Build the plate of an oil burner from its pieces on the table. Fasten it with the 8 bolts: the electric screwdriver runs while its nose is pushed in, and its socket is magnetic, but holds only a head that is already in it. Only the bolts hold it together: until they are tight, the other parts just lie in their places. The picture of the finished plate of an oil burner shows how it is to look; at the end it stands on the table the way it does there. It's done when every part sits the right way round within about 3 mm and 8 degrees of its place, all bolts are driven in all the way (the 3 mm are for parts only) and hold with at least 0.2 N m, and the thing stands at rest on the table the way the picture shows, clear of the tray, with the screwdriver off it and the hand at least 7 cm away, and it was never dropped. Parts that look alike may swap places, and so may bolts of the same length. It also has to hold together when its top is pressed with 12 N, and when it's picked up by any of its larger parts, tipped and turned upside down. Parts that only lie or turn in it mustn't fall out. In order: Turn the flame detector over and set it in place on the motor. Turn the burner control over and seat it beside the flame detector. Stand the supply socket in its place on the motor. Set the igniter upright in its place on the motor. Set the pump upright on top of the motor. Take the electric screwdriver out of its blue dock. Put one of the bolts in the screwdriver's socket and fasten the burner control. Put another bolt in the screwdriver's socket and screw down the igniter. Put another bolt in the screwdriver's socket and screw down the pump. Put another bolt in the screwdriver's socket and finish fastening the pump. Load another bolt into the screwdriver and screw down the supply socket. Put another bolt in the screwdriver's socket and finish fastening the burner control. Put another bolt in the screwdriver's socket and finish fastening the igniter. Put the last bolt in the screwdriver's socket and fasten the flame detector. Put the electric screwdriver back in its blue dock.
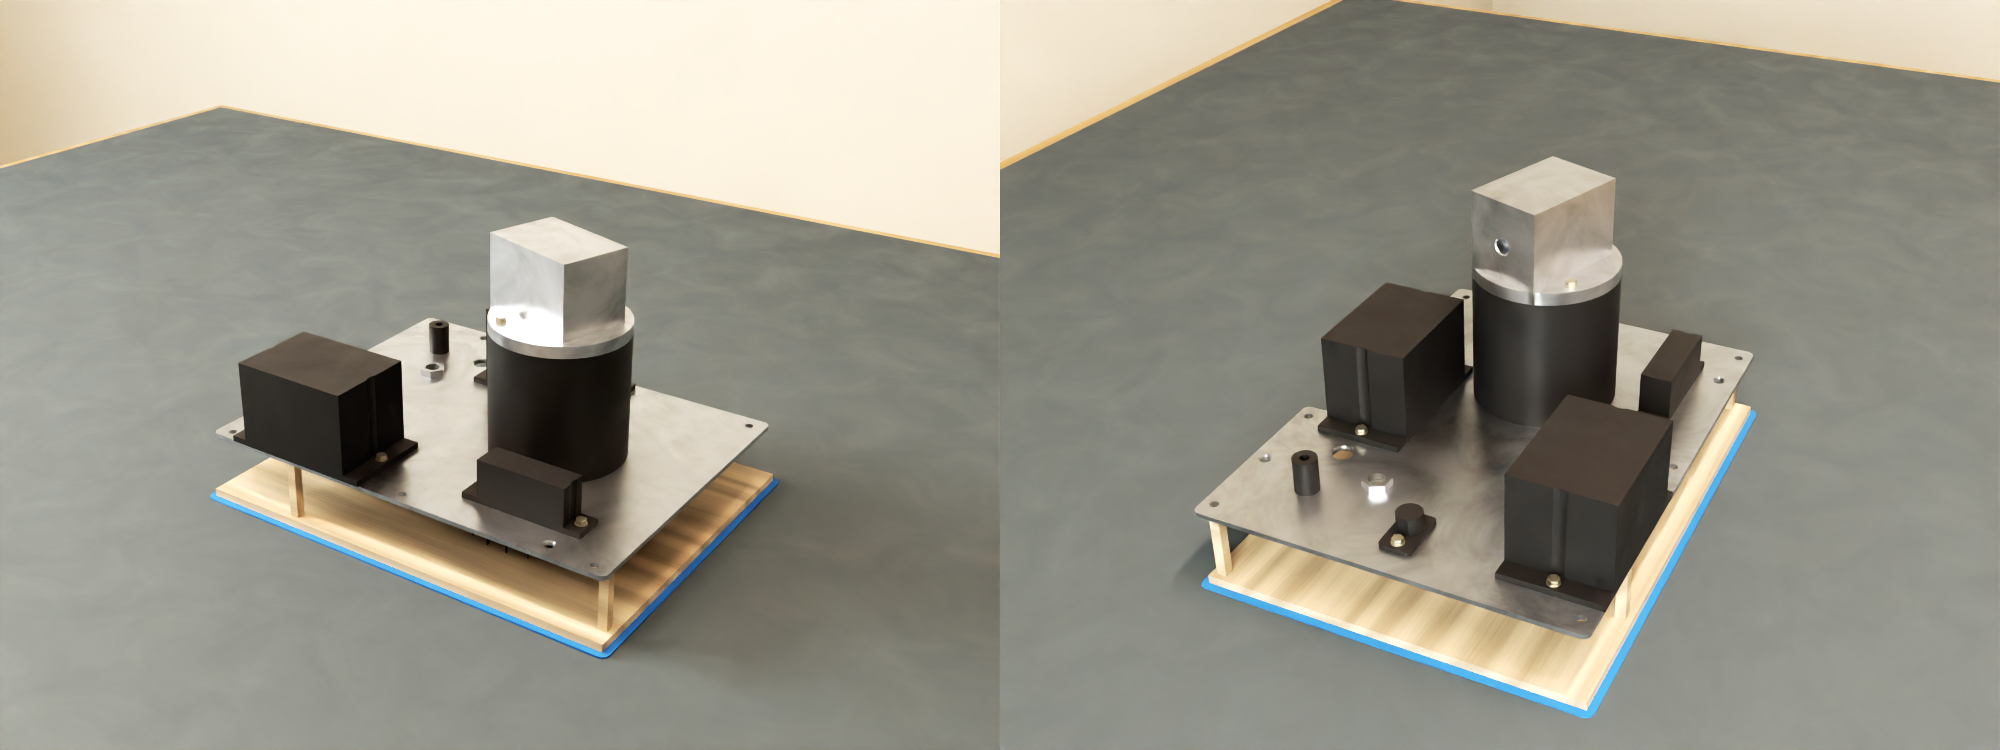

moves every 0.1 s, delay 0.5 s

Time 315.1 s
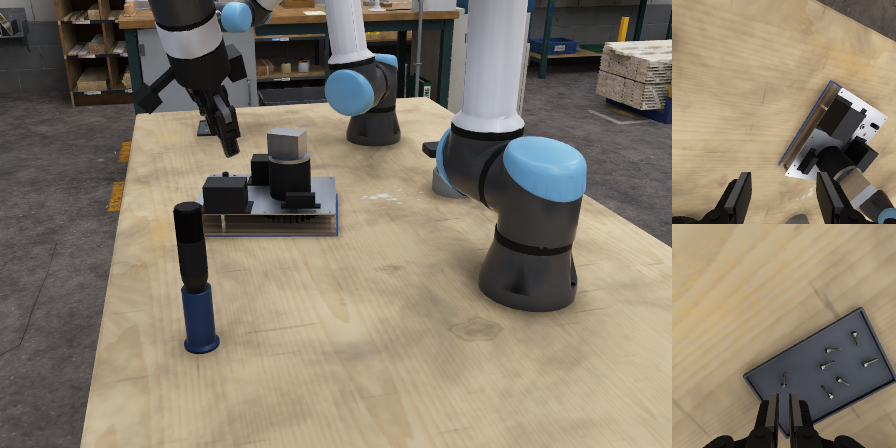C525 R406617686502600500541499591008 L458569466509593537456470585052

L496504457487510504500
L496508464488508503500
L496511473491506502500
L497511483494504501500
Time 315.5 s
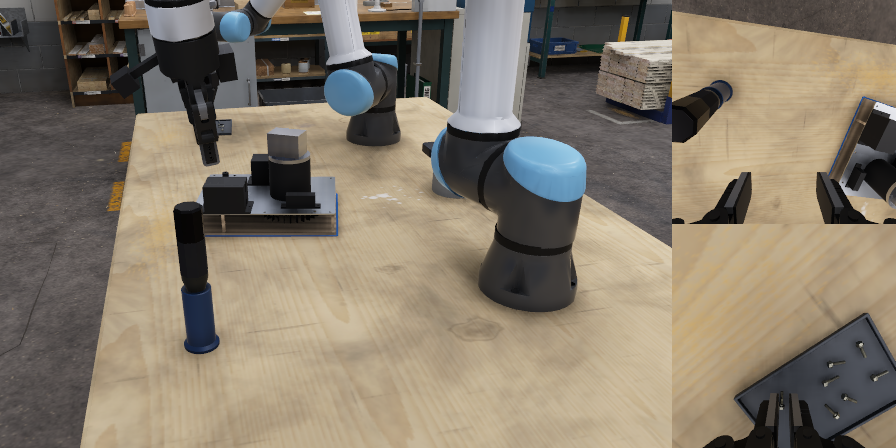C525 R405620687502600500543499590008 L457567449504598521470482594052

L498509492
L499505497
L500502500498500500500
hold
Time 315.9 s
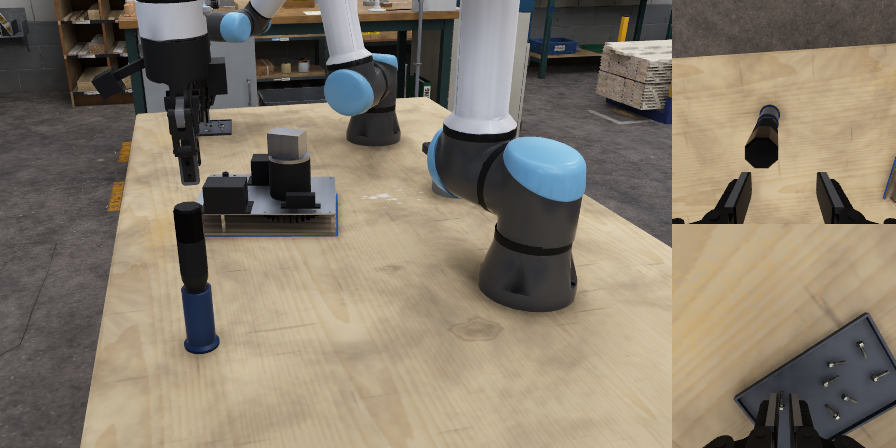C525 R405620687501600500543499590008 L455569432500600504484496599052

hold
hold
hold
hold
